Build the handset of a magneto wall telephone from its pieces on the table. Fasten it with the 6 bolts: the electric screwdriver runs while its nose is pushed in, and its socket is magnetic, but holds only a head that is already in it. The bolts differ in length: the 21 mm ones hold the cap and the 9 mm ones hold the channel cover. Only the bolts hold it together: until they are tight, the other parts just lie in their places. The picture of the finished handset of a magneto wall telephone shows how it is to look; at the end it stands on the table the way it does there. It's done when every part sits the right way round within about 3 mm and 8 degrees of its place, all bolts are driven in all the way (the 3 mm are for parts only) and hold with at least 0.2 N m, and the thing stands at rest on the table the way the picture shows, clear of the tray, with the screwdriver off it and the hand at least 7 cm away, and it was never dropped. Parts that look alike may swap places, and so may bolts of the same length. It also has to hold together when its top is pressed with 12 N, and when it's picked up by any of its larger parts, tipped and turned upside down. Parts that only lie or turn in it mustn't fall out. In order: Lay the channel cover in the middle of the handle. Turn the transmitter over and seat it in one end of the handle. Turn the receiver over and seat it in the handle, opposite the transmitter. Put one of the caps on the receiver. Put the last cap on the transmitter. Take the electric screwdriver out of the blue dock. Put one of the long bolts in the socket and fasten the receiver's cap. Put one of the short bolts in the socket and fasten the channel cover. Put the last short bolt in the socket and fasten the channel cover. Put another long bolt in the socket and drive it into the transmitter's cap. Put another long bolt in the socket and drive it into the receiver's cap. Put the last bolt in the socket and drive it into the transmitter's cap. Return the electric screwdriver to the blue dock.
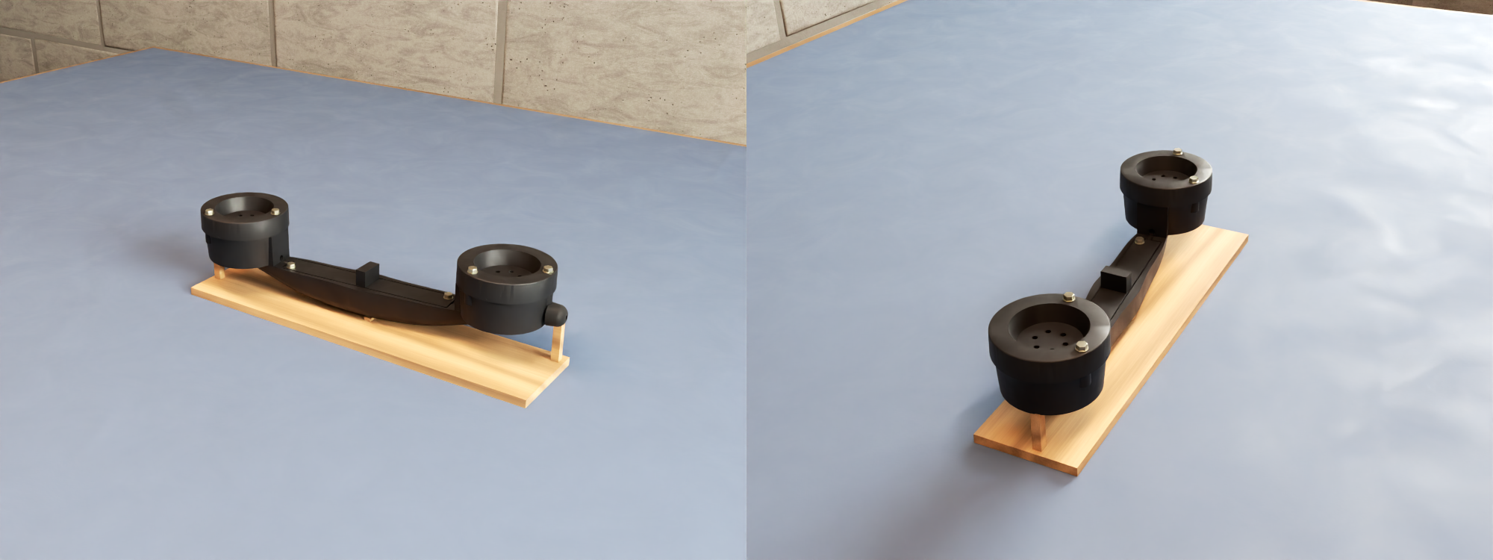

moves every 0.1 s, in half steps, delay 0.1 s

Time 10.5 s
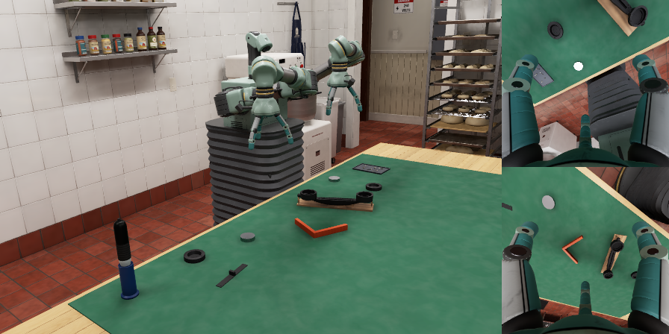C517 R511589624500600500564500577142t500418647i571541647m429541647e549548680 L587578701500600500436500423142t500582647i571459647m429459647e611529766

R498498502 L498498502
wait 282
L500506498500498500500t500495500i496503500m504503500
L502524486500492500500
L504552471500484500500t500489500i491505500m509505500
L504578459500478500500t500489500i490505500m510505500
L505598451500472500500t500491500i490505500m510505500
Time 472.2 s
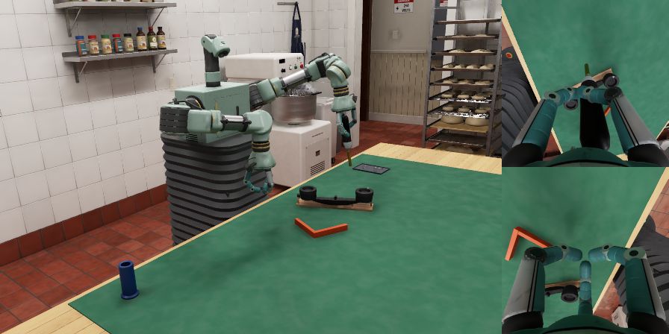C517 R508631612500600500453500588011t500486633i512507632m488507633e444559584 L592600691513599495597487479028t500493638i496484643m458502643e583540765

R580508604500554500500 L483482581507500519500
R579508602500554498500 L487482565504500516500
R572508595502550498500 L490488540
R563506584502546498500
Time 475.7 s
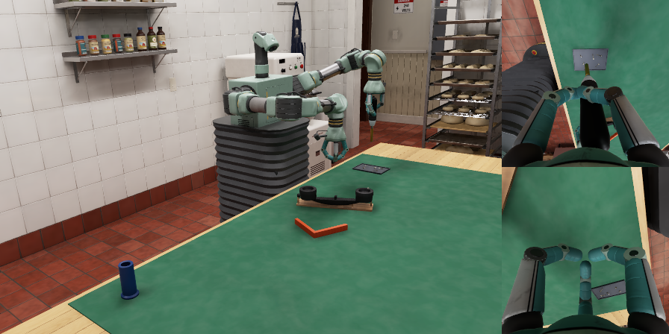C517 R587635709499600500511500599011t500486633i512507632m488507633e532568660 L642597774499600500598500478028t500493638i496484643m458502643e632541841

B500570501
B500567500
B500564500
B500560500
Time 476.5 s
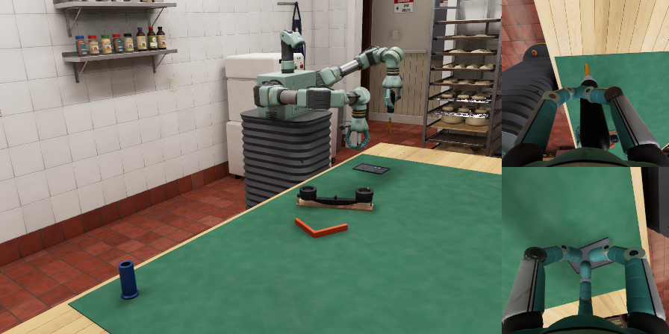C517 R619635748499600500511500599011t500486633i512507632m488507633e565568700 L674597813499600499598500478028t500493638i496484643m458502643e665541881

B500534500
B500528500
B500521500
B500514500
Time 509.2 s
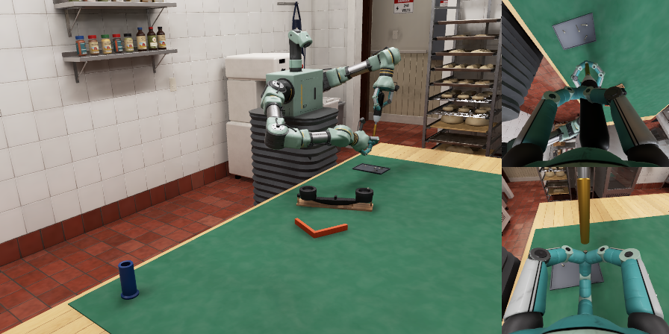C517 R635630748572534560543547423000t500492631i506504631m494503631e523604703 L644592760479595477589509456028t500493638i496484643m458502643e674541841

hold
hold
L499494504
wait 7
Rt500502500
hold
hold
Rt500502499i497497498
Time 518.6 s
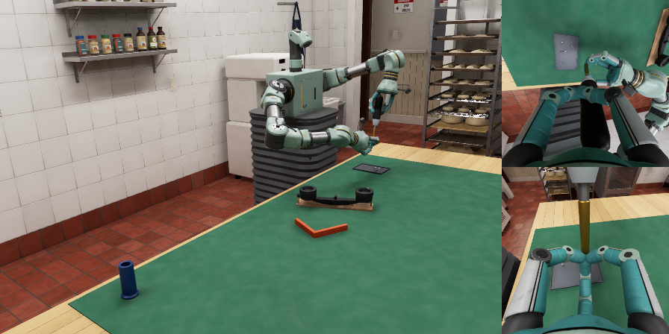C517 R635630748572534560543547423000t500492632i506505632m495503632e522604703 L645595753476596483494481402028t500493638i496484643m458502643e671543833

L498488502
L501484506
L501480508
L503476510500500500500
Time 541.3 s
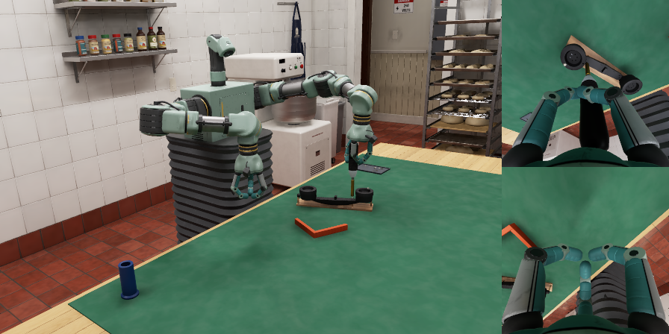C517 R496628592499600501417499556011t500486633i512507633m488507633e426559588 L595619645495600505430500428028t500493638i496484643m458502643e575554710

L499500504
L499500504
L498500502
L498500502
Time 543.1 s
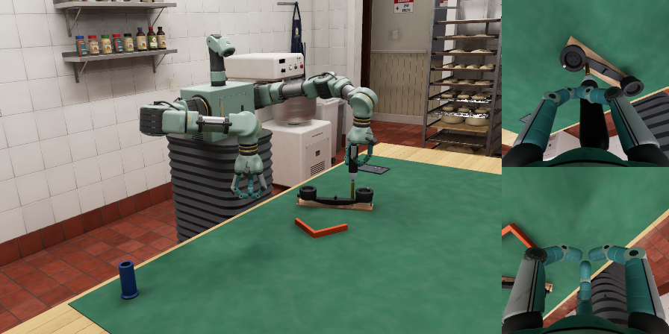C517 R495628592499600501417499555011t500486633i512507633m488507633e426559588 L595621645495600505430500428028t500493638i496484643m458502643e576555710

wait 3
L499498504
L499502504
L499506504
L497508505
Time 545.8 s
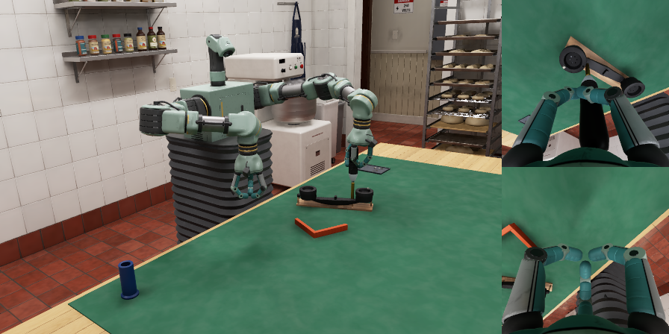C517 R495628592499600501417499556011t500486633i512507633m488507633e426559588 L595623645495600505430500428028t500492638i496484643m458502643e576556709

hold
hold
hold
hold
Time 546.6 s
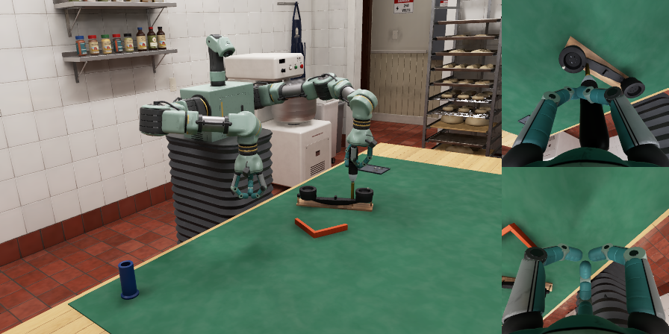C517 R495628592499600501417499556011t500486633i512507633m488507633e426559588 L595623645495600505430500428028t500492638i496484643m458502643e576556710

L499508504
hold
hold
hold
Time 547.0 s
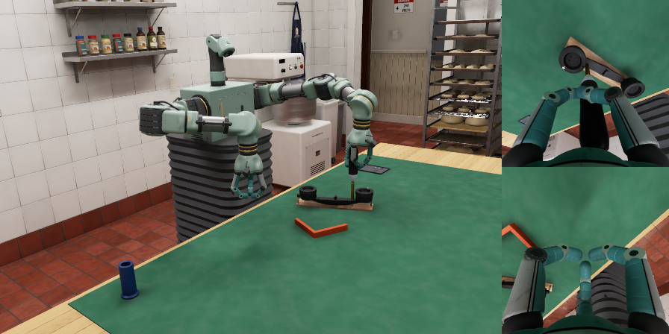C517 R495628592499600501417499556011t500486633i512507633m488507633e426559588 L595623645495600505430500428028t500492638i496484643m458502643e576556710

hold
L501506504t500493494
hold
hold
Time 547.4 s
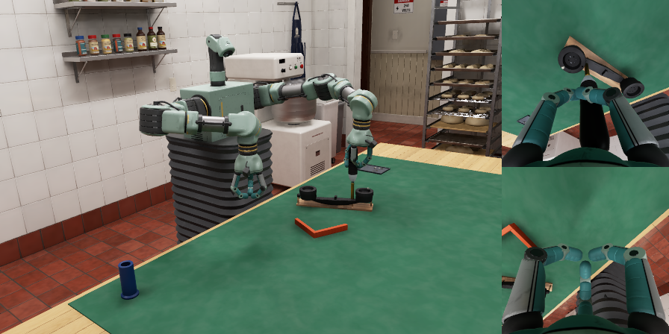C517 R495628592499600501417499556011t500486633i512507633m488507633e426559588 L594623645495600505431500428030t500491637i495482642m459503643e576557709

hold
hold
hold
hold
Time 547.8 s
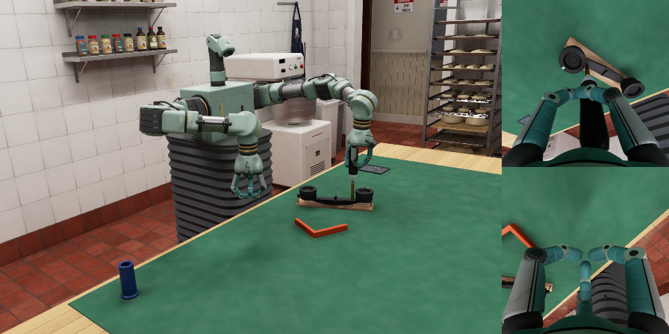C517 R495628592499600501417499556011t500486633i512507633m488507633e426559588 L595623645495600505430500428030t500491637i495483642m458503643e576556710

hold
Lt500491492
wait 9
L499504504
L501498504
L497494505497500496500
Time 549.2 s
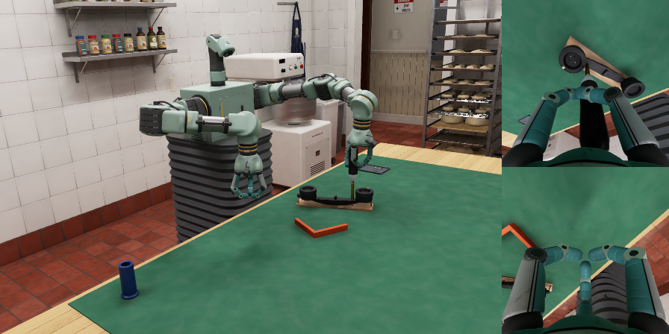C517 R495628592499600501417499556011t500486633i512507633m488507633e426559588 L595623645495600505430500428030t500491637i495483642m458503643e576556709

L487494508496500488500e506482513
L475496510495500480500
L466498513494500473500
L460500514491500469500
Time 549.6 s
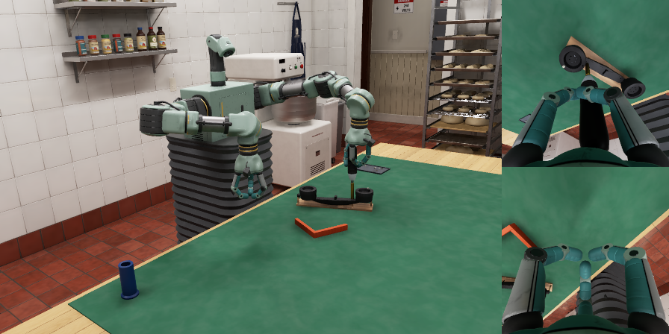C517 R496628592499600501417499556011t500486633i512507633m488507633e426559588 L593622646500600504430503428029t500491637i495483642m458503643e577553712

L458502514491502467500
L459504512489502469500
L465504511492502475500
L475502510493500481500
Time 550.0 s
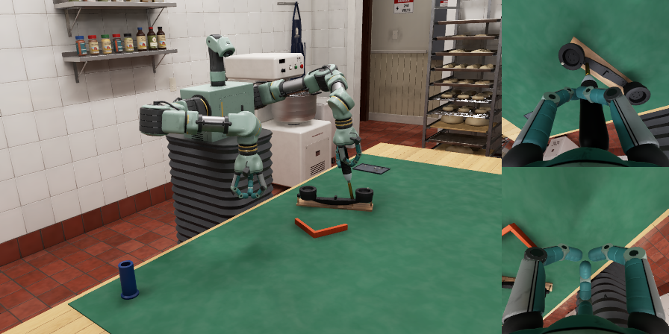C517 R495628592499600501417499556011t500486633i512507633m488507633e426559588 L587622647518598499431512428029t500492637i495483642m458503643e578548717

L487498506
L494494503
L498484502500500498500
L498472502
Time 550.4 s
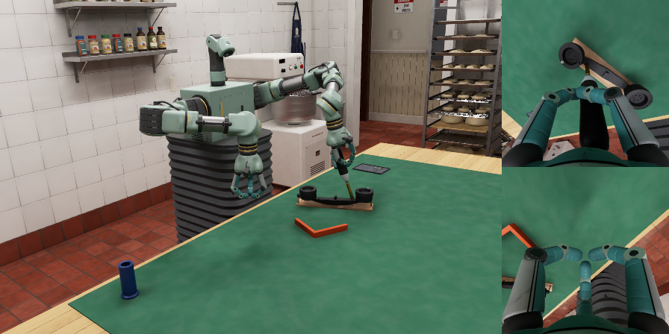C517 R495628592499600501417499556011t500486633i512507633m488507633e426559588 L584622648526597497433515428029t500492637i495483642m458503643e578546717

L498458500
L494448501
L494448501
L496458503
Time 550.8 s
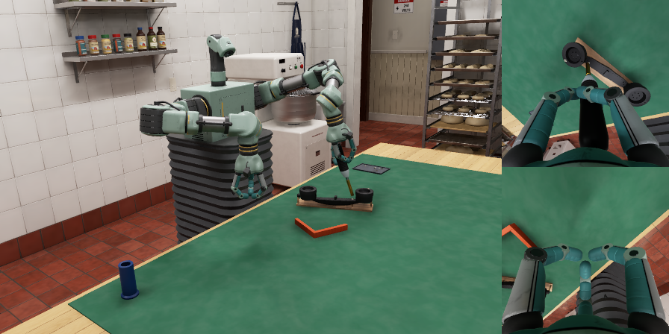C517 R496628592499600501417499555011t500486633i512507633m488507633e426559588 L584618648526596497432516428029t500492638i495484643m458503643e577543718

L500472502
hold
hold
hold
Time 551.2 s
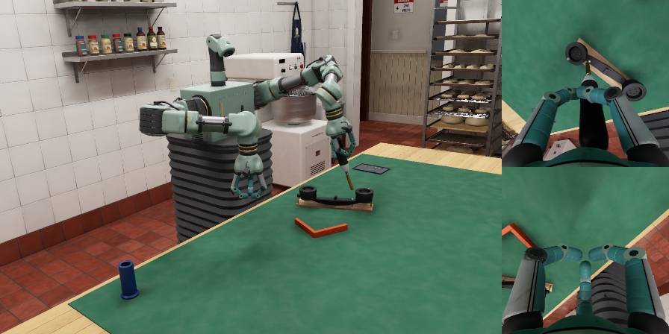C517 R496628592499600501417499556011t500486633i512507633m488507633e426559588 L584613647526596497432516428029t500492638i495484643m458503643e576540718

hold
hold
hold
L499496504
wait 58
L499494504
L503490520500496502500
R501496504 L508486543499492506500
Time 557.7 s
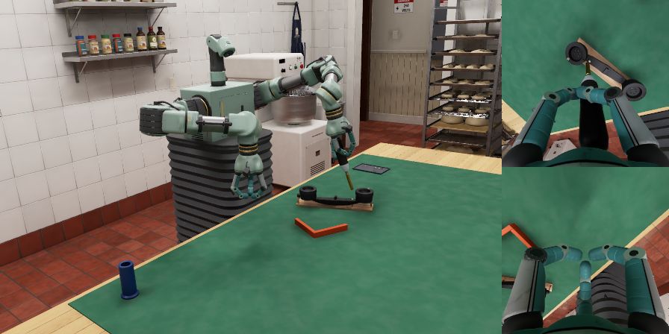C517 R496628592499600501417499556011t500486633i512507633m488507633e426559588 L584613648526596497432516428029t500492638i495484643m458503643e576540718

R509498519 L513478577497486508500
R522498541 L513470605498482512500
R538502567500502500500 L515466631498478514500
R550504584 L518462651498476516500
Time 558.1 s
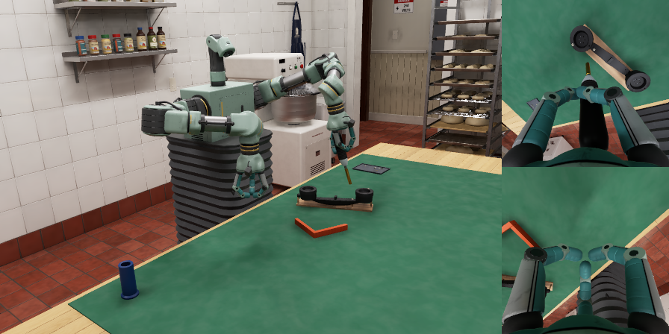C517 R498628595499600501417499556011t500486633i512507633m488507633e428559588 L586610660522598497438512423029t500492638i495484643m458503643e580538728

R558506597 L519464659499474518500
R565506604500502500500 L521460657499474518500
R568508607 L518462651499474518500
R568510607500502498500 L515462645501474518500
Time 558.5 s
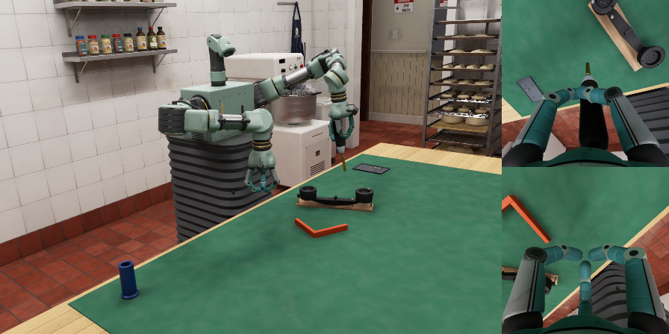C517 R508629611499600500418499557011t500486633i512507633m488507633e440560588 L589604685512599498449505414029t500492638i495484643m458503643e586535753

R566508610500502498500 L511466634500476516500
R566506610500504498500 L511468620502478514500
R566504608 L510474600502482512500
R564506604 L512478581503486510500
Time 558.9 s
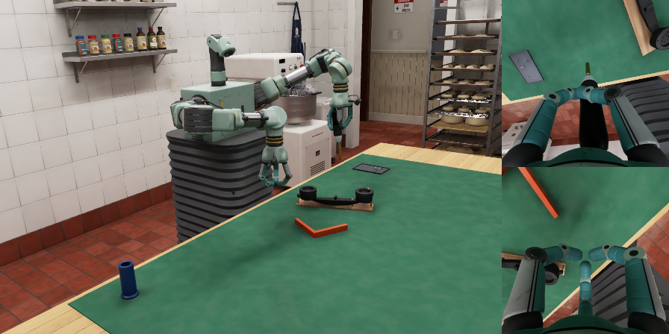C517 R519631629499600500418500558011t500486633i512507633m488507633e458561591 L591599707504600499461500408029t500492638i495484643m458503643e585536776

R564508604 L508484553503492508500
R564510604500502500500e609510555 L504490528503496504500
R561510600
R554510593500504498500
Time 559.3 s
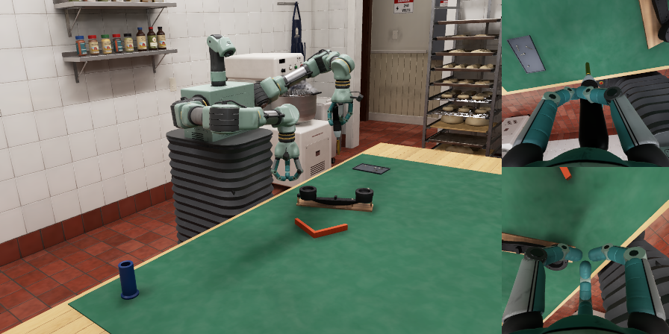C517 R531633646499600500419499559011t500486633i512507633m488507633e477563599 L593597716500600500465500406028t500492638i495484643m458503643e584537786

R544506581502502498500 L496494499
R534504566502502498500
R520500544
L496494499
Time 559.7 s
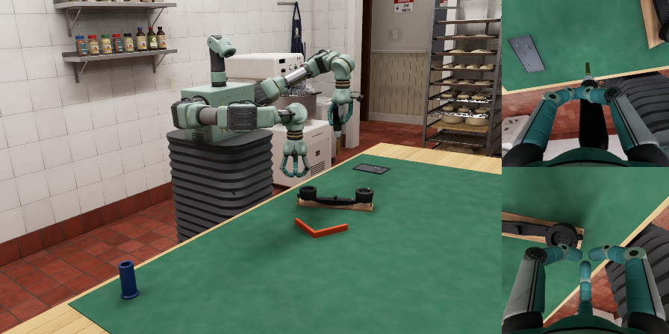C517 R539634659499600500420500560011t500486633i512507633m488507633e491565608 L593597716500600500466500406028t500492638i495484643m458503643e584537786

hold
hold
hold
hold
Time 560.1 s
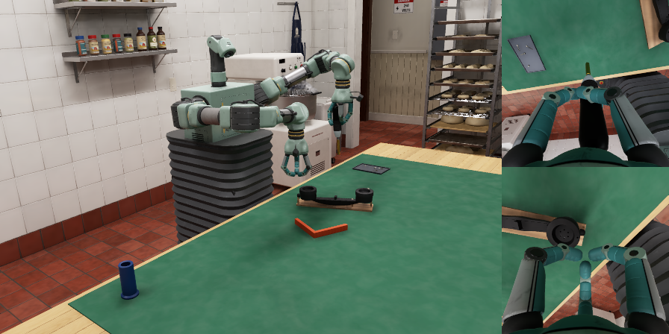C517 R540634661500600500420500560011t500486633i512507633m488507633e493565610 L593597716500600500465500406028t500492638i495484643m458503643e584537786

hold
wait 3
B500503500
B500509500
B500517500
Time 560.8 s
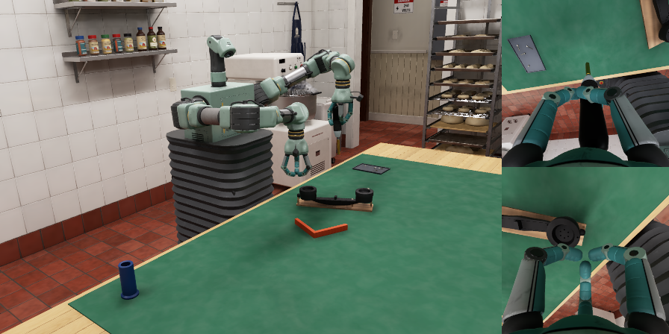C517 R540634661500600500420500560011t500486633i512507633m488507633e493565610 L593597716500600500465500406028t500492638i495484643m458503643e584537786

B500524499
B500531499
B500537499
B500543500
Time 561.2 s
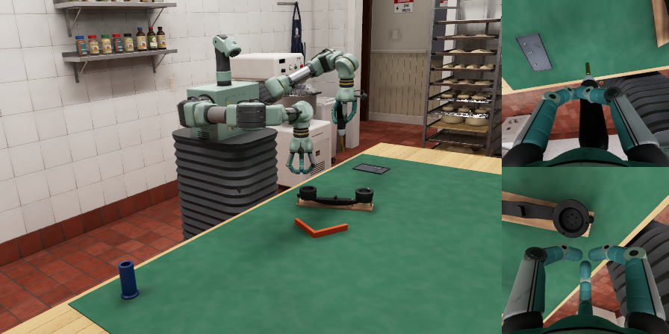C517 R546634669500600500420500560011t500486633i512507633m488507633e499565616 L600597724500600500465500406028t500492638i495484643m458503643e589537793

B500548500
B500553499
B500558499
B500562499
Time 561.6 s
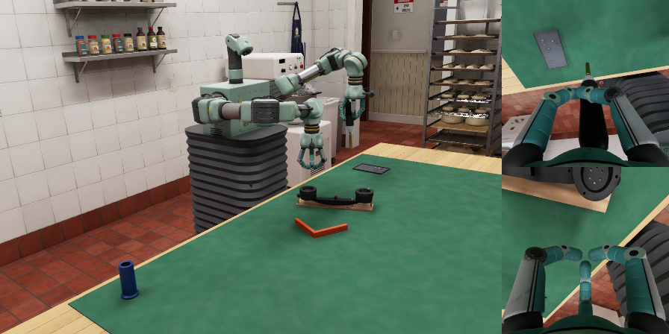C517 R559634684500600500420500560011t500486633i512507633m488507633e511565631 L613597739500600500465500406028t500492638i495484643m458503643e601537807

B501566499
B501568499
B500570499
B500571499
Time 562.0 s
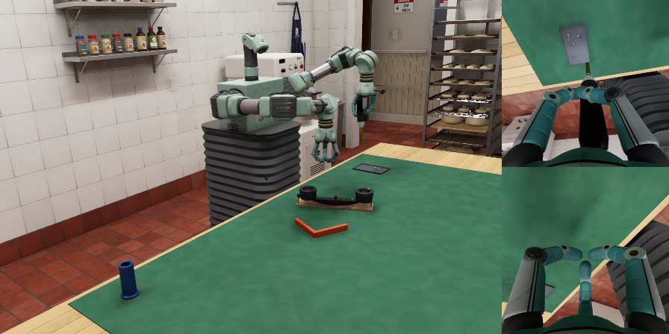C517 R576634705500600500420500560011t500486633i512507633m488507633e527565651 L630597759500600500465500406028t500492638i495484643m458503643e618537826

B500572499
B500572499
B500571499
B501570499
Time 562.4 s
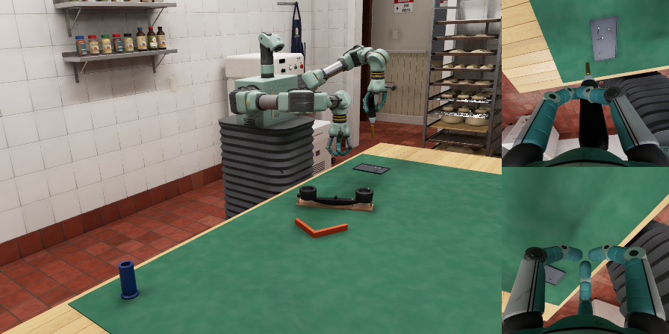C517 R594634727500600500420500561011t500486633i512507633m488507633e545565673 L648597781500600500465500406028t500492638i495484643m458503643e637537848

B500567499
B500564499
B500560499
B501556499
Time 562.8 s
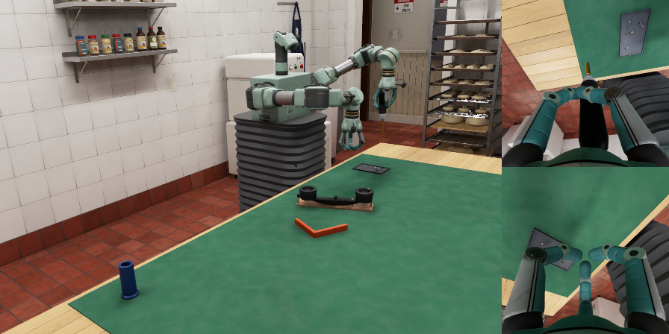C517 R611634747500600500421500561011t500486633i512507633m488507633e562565693 L666597801500600500464500407028t500492638i495484643m458503643e655537868

B500551499
B500546499
B500540499
B500533500
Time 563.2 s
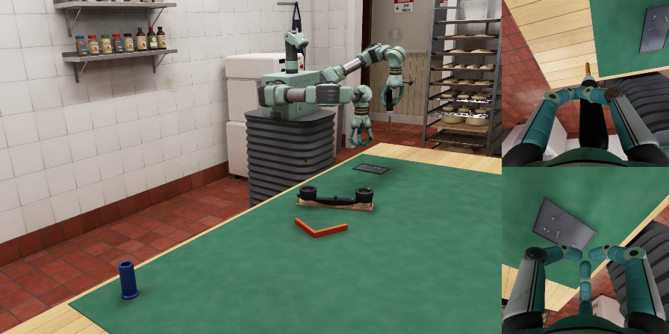C517 R624634762500600500421500561011t500486633i512507633m488507633e575565709 L679597816500600500464500407028t500492638i495484643m458503643e669537884

B500527500
B500520500
B500513499
hold
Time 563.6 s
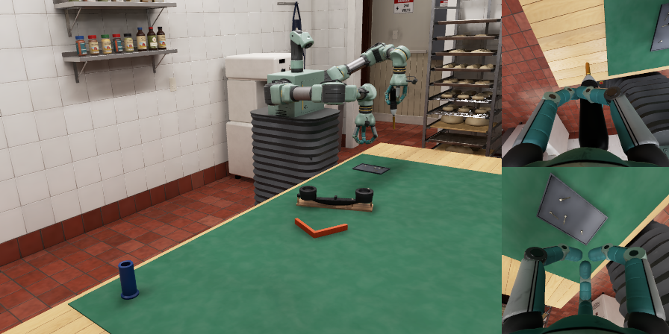C517 R631634770500600500421500561011t500486633i512507633m488507633e583565718 L685597824500600500464500407028t500492638i495484643m458503643e676537893

hold
hold
hold
hold
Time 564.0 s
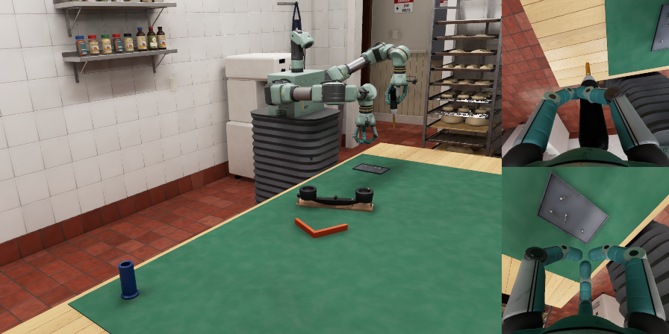C517 R631634770500600500421500561011t500486633i512507633m488507633e583565719 L685597824500600500464500407028t500492638i495484643m458503643e677537894

hold
hold
hold
hold
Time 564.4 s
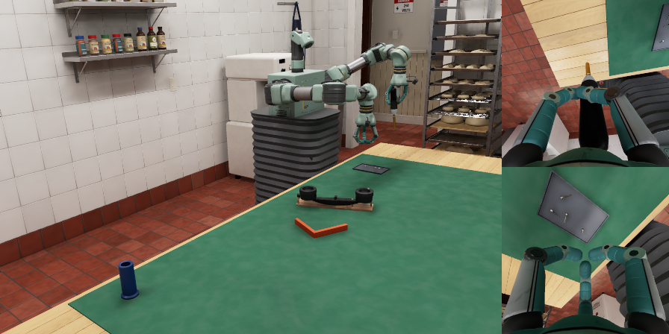C517 R631634770500600500421500561011t500486633i512507633m488507633e584565719 L686597824500600500464500407028t500492638i495484643m458503643e677537894

hold
hold
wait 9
R498506500
R498524502
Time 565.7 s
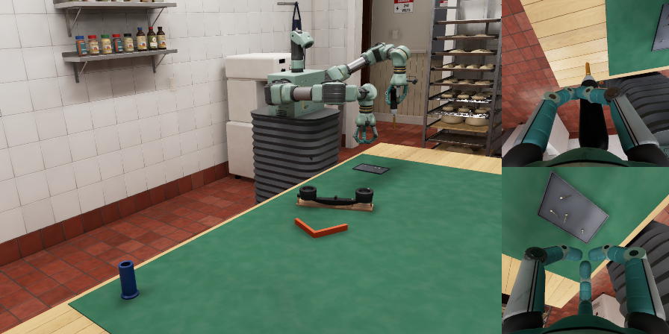C517 R631634770500600500421500561011t500486633i512507633m488507633e584565719 L686597824500600500464500407028t500492638i495484643m458503643e677537894

R501546506
R503568510
R505578509
R505580507
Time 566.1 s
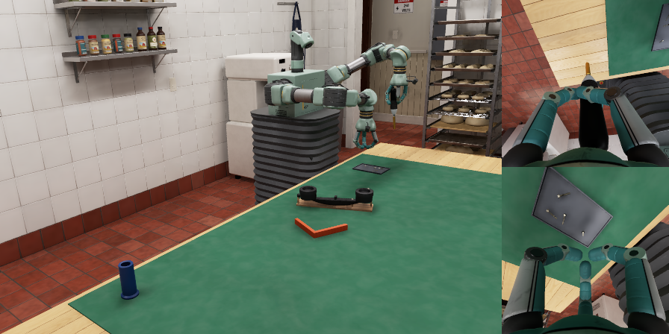C517 R632643771499600500421499561011t500486633i512507633m488507633e585570720 L685597824500600500464500407028t500492638i495484643m458503643e677537894

R503572508500498500500
R501562506
R499544506
R496524503500500498500
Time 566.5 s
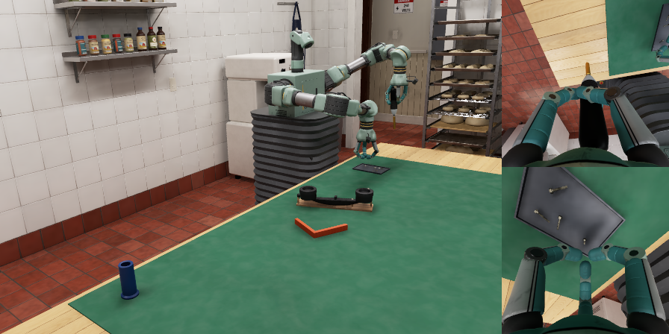C517 R633655772499600500420499560011t500486633i512507633m488507633e587579722 L686597824500600500464500407028t500492638i495484643m458503643e677537894

hold
hold
R498498498
hold
hold
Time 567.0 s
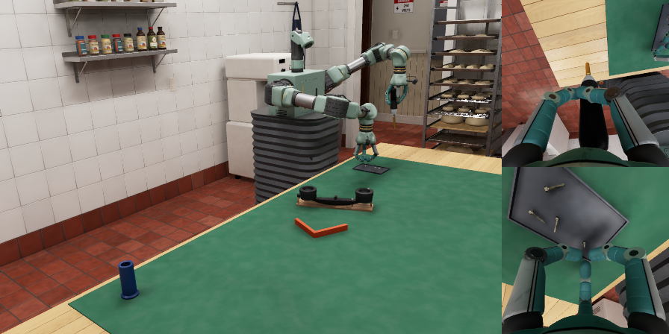C517 R633657772500600500420500561011t500486633i512507633m488507633e587581722 L685597824500600500464500407028t500492638i495484643m458503643e677537894

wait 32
Rt500501500i499500500m501499500
R497504494500502500500
R498512484500506500500
R497522480500508500500
R495526482500508500500
